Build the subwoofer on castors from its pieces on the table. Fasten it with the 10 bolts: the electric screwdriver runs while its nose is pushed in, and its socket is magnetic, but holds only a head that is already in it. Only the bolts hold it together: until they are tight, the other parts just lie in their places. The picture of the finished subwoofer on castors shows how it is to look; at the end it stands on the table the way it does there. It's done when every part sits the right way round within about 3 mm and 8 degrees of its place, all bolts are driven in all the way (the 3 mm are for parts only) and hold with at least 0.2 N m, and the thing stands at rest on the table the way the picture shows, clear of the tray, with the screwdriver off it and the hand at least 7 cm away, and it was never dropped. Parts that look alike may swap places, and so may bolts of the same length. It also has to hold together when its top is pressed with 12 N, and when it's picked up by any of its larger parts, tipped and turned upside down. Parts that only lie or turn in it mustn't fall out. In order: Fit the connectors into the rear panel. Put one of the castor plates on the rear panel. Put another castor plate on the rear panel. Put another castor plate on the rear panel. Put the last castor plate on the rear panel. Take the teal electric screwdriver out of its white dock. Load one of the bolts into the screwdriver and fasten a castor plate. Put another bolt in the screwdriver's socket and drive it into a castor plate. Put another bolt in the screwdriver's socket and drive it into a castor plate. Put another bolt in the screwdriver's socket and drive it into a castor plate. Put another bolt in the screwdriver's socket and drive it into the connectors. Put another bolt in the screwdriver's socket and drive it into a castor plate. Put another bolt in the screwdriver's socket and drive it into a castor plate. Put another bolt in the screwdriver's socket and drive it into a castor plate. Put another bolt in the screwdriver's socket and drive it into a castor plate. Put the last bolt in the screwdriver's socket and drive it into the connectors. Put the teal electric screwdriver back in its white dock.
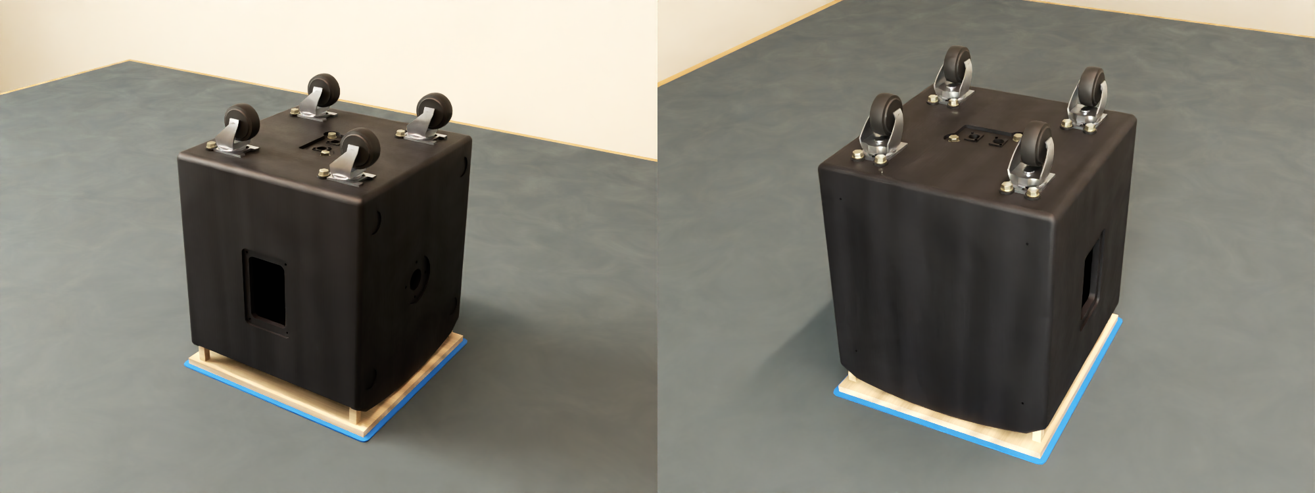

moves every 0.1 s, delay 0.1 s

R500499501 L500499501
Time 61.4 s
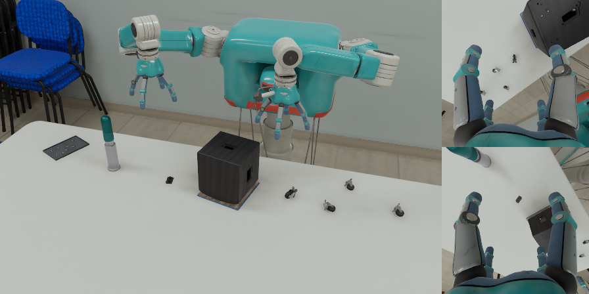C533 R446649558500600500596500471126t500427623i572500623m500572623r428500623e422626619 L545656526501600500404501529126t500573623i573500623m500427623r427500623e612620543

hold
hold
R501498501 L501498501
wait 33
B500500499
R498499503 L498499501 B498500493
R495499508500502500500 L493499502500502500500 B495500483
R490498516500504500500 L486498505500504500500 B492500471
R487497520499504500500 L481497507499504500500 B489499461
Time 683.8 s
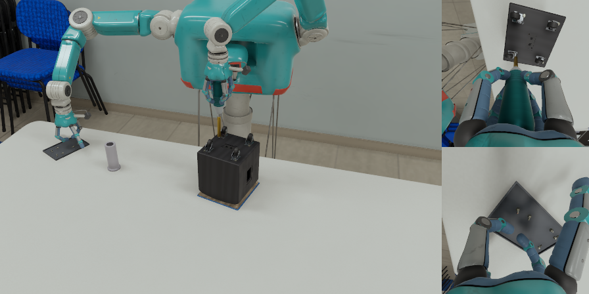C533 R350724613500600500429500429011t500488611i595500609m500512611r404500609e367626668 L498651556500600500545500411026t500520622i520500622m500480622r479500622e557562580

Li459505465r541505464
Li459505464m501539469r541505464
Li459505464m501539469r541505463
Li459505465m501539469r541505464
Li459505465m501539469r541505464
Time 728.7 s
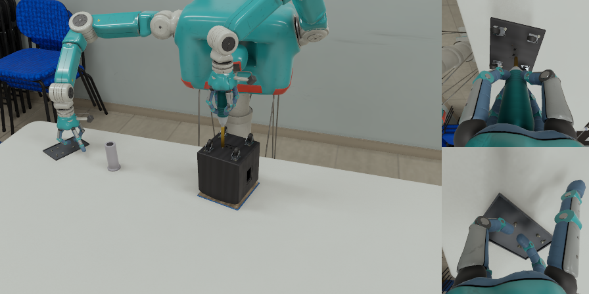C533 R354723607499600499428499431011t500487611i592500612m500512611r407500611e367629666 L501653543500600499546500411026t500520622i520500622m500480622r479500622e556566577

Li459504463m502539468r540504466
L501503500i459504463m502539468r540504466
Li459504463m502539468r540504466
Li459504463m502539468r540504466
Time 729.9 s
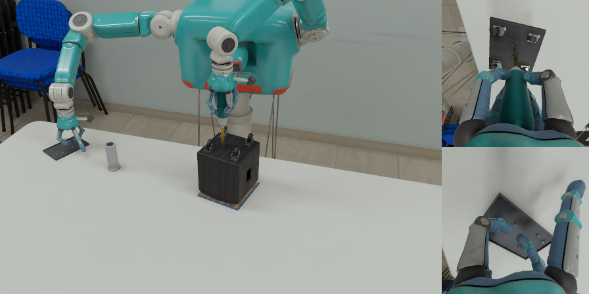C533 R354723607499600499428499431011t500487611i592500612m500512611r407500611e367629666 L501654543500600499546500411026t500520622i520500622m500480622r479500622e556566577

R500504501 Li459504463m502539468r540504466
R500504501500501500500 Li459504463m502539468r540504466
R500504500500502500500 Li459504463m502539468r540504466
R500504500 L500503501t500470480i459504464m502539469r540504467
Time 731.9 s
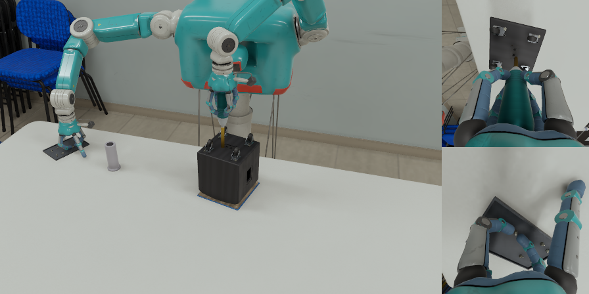C533 R354729607499600499426499433010t500488611i592500612m500512611r407500611e367634665 L501654543500600499546500411026t500520622i520500622m500480622r479500622e556566577

Li459504463m502539468r540504466
Li459504464m502539469r540504467
Li459504464m502539469r540504467
Rt500498501 Li459504464m502539469r540504467
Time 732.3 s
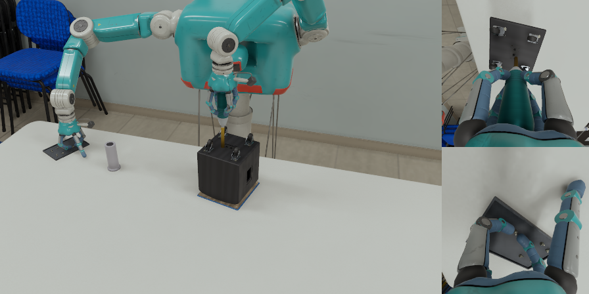C533 R354729607499600499426499433011t500488611i592500612m500512611r407500611e367634665 L501654543500600499546500411026t500520622i520500622m500480622r479500622e556566577

Rt500505500m500495500 Li459504463m502539468r540504466
R499500499 Li459504463m502539468r540504466
Rt500505500m500495500 Li459504464m502539469r540504467
Rt500505500m500495500 Li459504464m502539469r540504467
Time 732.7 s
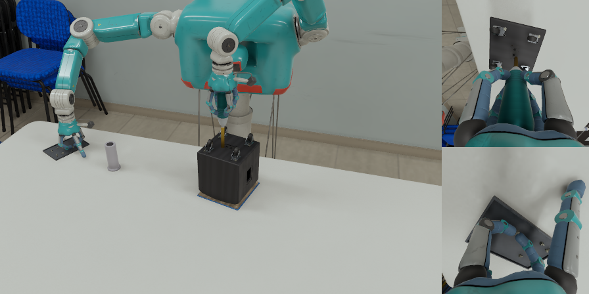C533 R354729607499600499426499433001t500493611i592500612m500508611r407500611e367634665 L501654543500600499546500411026t500520622i520500622m500480622r479500622e556566577

Rm500495500 Li459504464m502539469r540504467
Rt500501499m500498498 Li459504463m502539468r540504466
Rt500502497i502500498m500495495r499500499 Li459504463m502539468r540504466
Ri499500500r501500501 Li459504464m502539469r540504467
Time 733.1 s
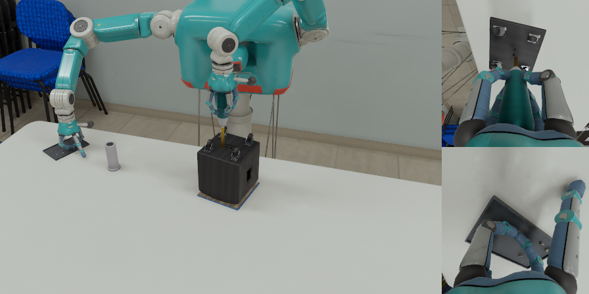C533 R354729607499600499426499433000t500495610i592500613m500506611r407500612e367634665 L501654543500600499546500411026t500520622i520500622m500480622r479500622e556566577

R500499500t500504497i499500501m500494496r502500502 Li459504464m502539469r540504467
Ri498500501m500493496r503500502 Li459504464m502539469r540504467
Rt500505497i498500502r504500503 Li459504463m502539468r540504466
Ri496500503r504500503 Li459504463m502539468r540504466
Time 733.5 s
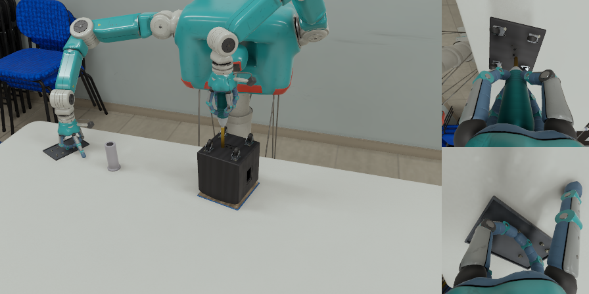C533 R354729607499600499426499433000t500495611i589500614m500506611r410500614e367634665 L501654543500600499546500411026t500520622i520500622m500480622r479500622e556566577

Ri494500504r506500504 Li459504464m502539469r540504467
Ri495500503m500492495 Li459504464m502539469r540504467
Ri496500502 Li459504464m502539469r540504467
Ri495500503r505500503 Li459504463m502539468r540504466
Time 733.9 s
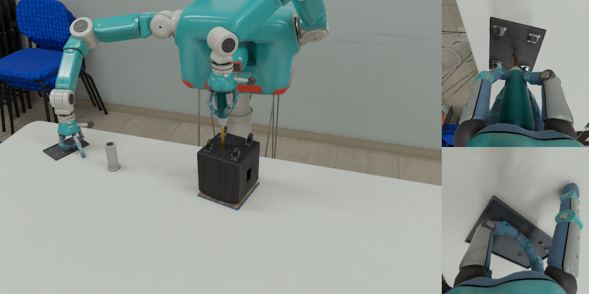C533 R354729607499600499426499433000t500495611i587500616m500506611r413500616e367634665 L501654543500600499546500411026t500520622i520500622m500480622r479500622e556566577

Ri494500504r506500504 Li459504463m502539468r540504466
Li459504464m502539469r540504467
Rt500506495m500491493 Li459504464m502539469r540504467
R500499501t500507494m500489491r504500503 Li459504464m502539469r540504467
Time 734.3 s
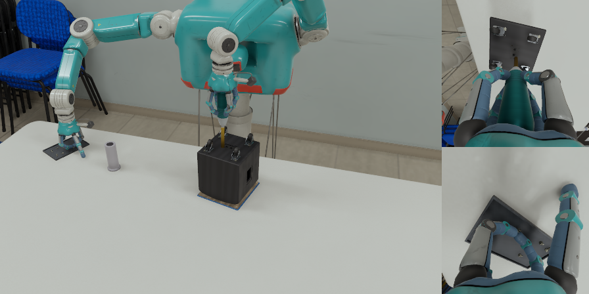C533 R354729607499600499426499433000t500495611i586500616m500506611r413500616e367634665 L501654543500600499546500411026t500520622i520500622m500480622r479500622e556566577

R500498501 Li459504463m502539468r540504466
R500495501t500508494m500488491r502500502 Li459504463m502539468r540504466
R500493501 Li459504464m502539469r540504467
Ri497500502 Li459504464m502539469r540504467
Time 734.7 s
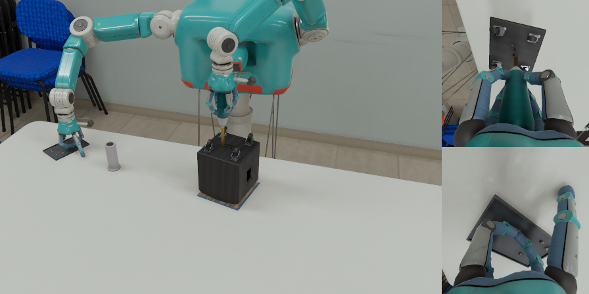C533 R354727607499600499426499433000t500495611i582500619m500506611r417500619e367633665 L501654543500600499546500411026t500520622i520500622m500480622r479500622e556566577

Ri498500501r499500499 Li459504464m502539469r540504467
Rm500488490 Li459504463m502539468r540504466
Li459504463m502539468r540504466
Ri499500500 Li459504464m502539469r540504467
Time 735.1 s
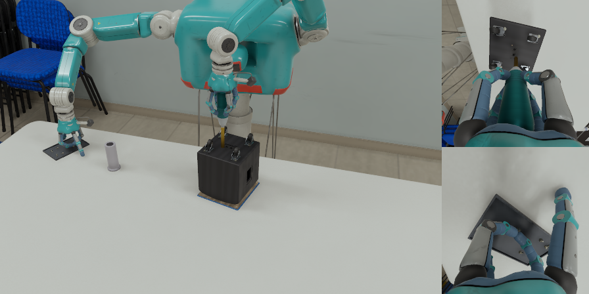C533 R354727607499600499426499433000t500495611i580500620m500506611r419500620e367633665 L501654543500600499546500411026t500520622i520500622m500480622r479500622e556566577

Ri498500501 Li459504464m502539469r540504467
Ri498500501 Li459504464m502539469r540504467
Ri497500501 Li459504463m502539468r540504466
Ri498500501 Li459504463m502539468r540504466
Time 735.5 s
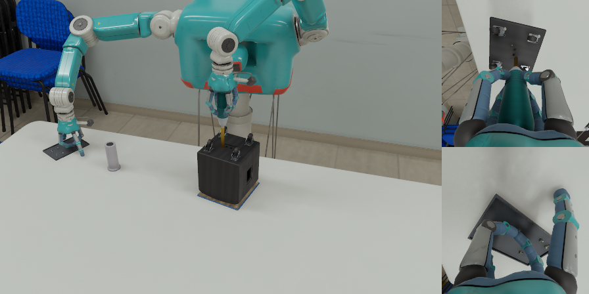C533 R354727607499600499426499433000t500495611i577500621m500506611r420500620e367633665 L501654543500600499546500411026t500520622i520500622m500480622r479500622e556566577

Ri498500501 Li459504464m502539469r540504467
R500498500 Li459504464m502539469r540504467
Li459504464m502539469r540504467
Li459504463m502539468r540504466
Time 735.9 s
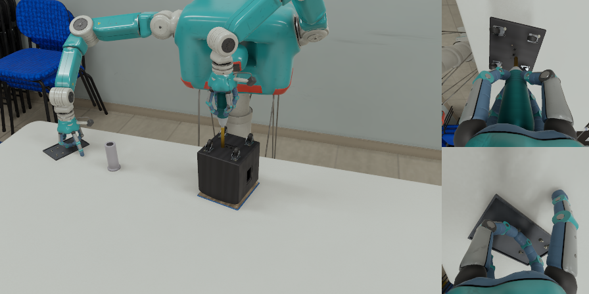C533 R354727607499600499426499433000t500495611i576500622m500506611r420500620e367633665 L501654543500600499546500411026t500520622i520500622m500480622r479500622e556566577

Li459504463m502539468r540504466
Li459504464m502539469r540504467
Li459504464m502539469r540504467
Li459504464m502539469r540504467
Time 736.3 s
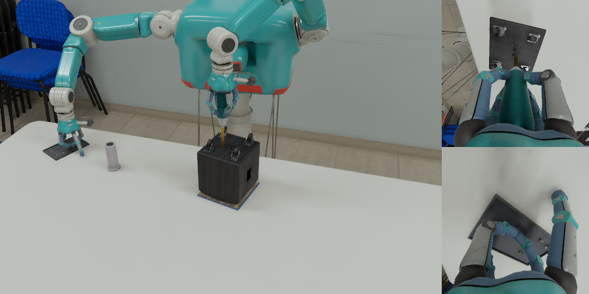C533 R354727607499600499426499433000t500495611i576500622m500506611r420500620e367633665 L501654543500600499546500411026t500520622i520500622m500480622r479500622e556566577

Li459504463m502539468r540504466
Li459504463m502539468r540504466
Li459504464m502539469r540504467
Li459504464m502539469r540504467
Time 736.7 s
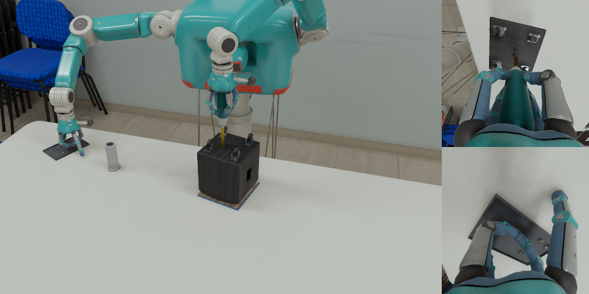C533 R354727607499600499426499433000t500495611i576500622m500506611r420500620e367633665 L501654543500600499546500411026t500520622i520500622m500480622r479500622e556566577

Li459504464m502539469r540504467
Li459504463m502539468r540504466
Li459504463m502539468r540504466
Li459504464m502539469r540504467
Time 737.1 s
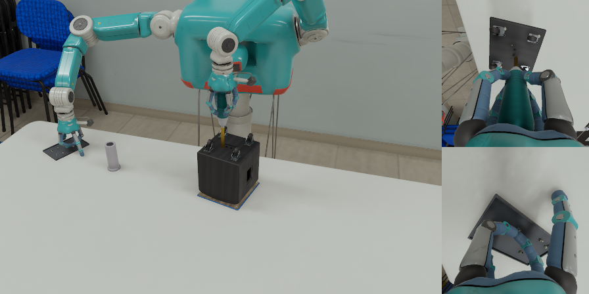C533 R354727607499600499426499433000t500495611i576500622m500506611r420500620e367633665 L501654543500600499546500411026t500520622i520500622m500480622r479500622e556566577

R502496499500500499500 L501501501i459504464m502539469r540504467
R507492497499499498500 L501495501i459504464m502539469r540504467
R513485494497499496500 L500486501t500470479i459504463m502539468r540504466
R521477491495498493500 L498476501501501501500i459504464m502539469r540504467
